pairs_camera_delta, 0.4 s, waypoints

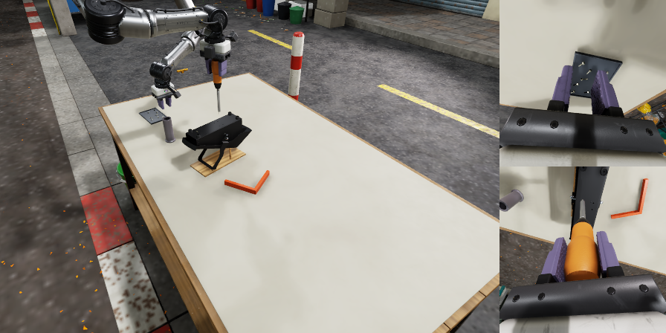R -118 -344 1131, 0 79 61, 90 27 -34, 37. L -416 -305 1547, -8 73 68, -75 41 -52, 28. Base. Camera 788, 0 -80 -61

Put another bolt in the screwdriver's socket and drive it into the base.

R: position x=+13 y=+24 z=-13 rotation rx=-0.2 ry=+0.3 rz=+0.1 grip=-37 | L: position x=-53 y=-9 z=+39 rotation rx=+17.6 ry=+3.0 rz=+18.5 | base forward=+0 left=+0 turn_left=+0.0
